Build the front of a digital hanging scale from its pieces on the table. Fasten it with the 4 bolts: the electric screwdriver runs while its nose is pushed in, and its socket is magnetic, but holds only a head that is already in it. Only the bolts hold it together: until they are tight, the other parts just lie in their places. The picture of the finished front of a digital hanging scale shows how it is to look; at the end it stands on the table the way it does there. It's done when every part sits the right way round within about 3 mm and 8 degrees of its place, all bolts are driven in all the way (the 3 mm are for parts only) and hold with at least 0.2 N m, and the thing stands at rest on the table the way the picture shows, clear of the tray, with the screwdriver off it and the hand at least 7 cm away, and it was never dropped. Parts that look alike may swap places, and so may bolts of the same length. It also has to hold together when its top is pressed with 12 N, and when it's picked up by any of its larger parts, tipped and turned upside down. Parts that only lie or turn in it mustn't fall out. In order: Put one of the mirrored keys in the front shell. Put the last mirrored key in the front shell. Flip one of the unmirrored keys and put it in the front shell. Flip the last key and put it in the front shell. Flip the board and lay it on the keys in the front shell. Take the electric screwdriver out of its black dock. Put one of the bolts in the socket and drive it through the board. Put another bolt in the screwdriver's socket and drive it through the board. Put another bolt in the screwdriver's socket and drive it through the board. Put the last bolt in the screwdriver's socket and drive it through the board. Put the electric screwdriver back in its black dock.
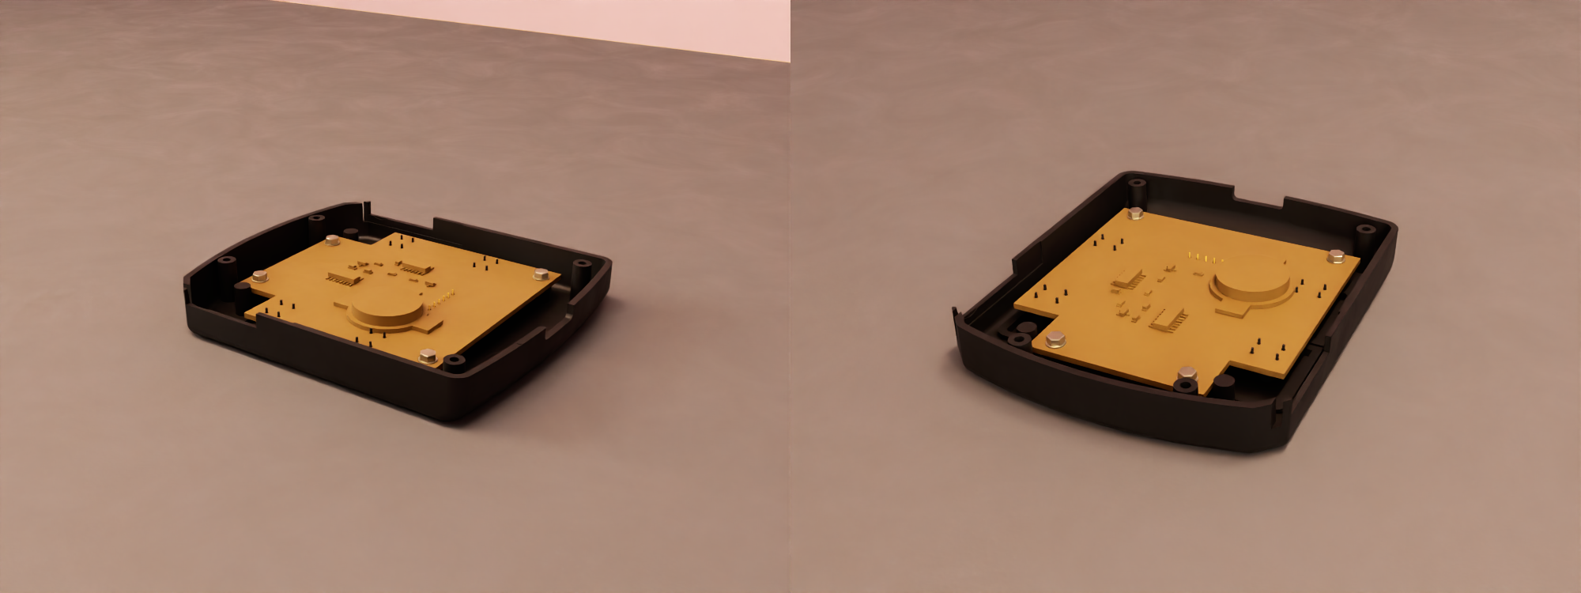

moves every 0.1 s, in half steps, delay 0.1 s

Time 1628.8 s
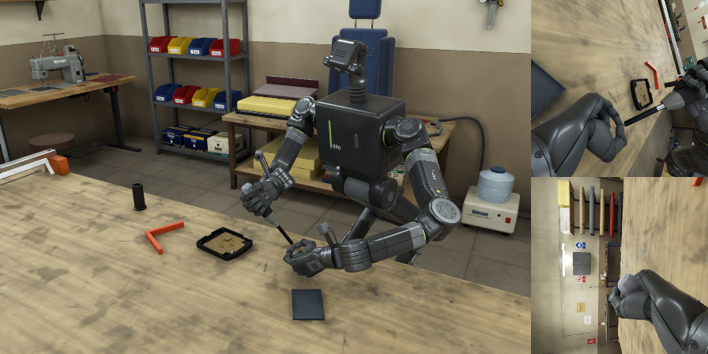C522 R491621515512459410414541469000t535564603i520537568m506536568r491532564l479530562e503665633 L517664520476510597578443526000t518461606i519449608m507455563r490457556l478458551e616644521

hold
R500498504
hold
R502498504
R504496504
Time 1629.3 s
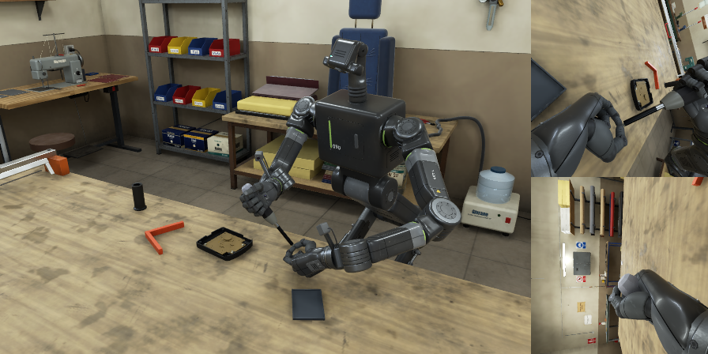C522 R491621515513459410414541469000t535564603i520537568m505536569r491532564l479530562e503665633 L517665520476510597578443525000t518461606i519449608m507455563r490457556l478458551e616644521

hold
R504496502e496496498
R504496500l498510484
R502496498
hold
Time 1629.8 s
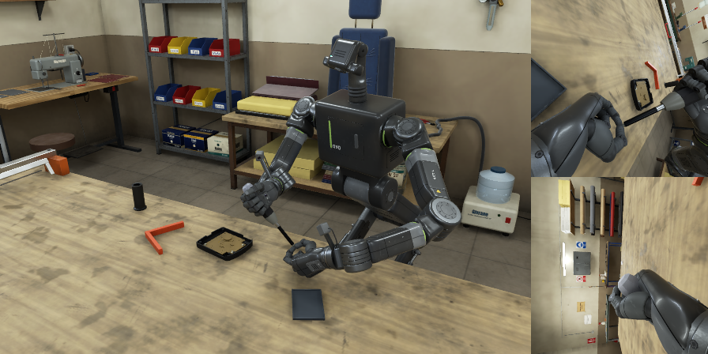C522 R492621515513459410414541469000t535564603i520537568m505536569r491532564l478530562e503665633 L517665520476510597578443526000t518461606i519449608m507455563r490457556l478458551e616644521

R500498502l499511484
R500498504
R500498506
R500498506l499511484
hold
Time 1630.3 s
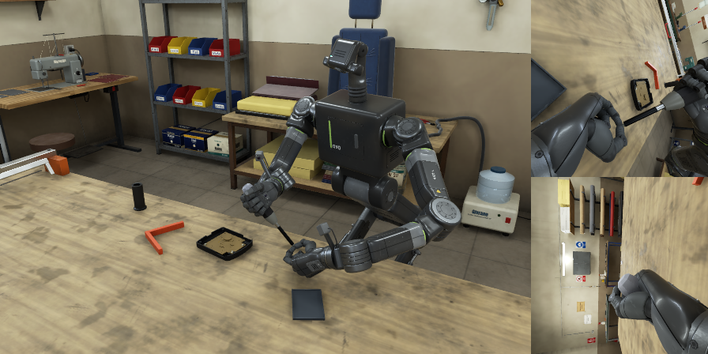C522 R492621515513459410414541469000t535564603i520537568m505536569r491532564l478530562e503665633 L517665520476510597578443525000t518461606i519449608m507455563r490457556l478458551e616644521

hold
hold
hold
Rm500508491
hold
Rl500511484
Li501505497
hold
Rl499511484
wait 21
Rl498511484
hold
Lt501494496
hold
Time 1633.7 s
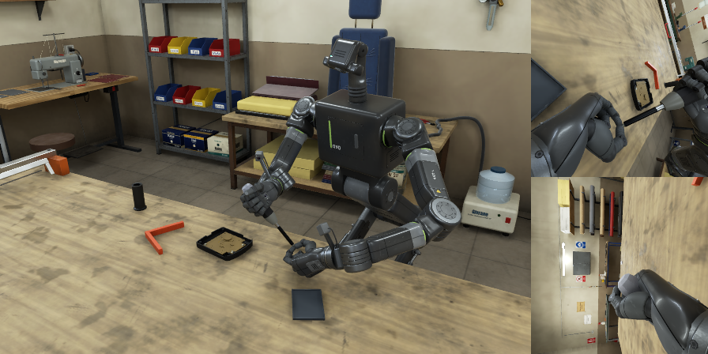C522 R491622515513459410414541469000t535564603i520537568m505536569r491532564l478530562e503665634 L517665520476510597578443525000t518461606i519449608m507455563r490457556l478458551e616644521

Rl499511485
hold
hold
Rl499511484
L500494504494494502500
R500496504 L500494504488486503500
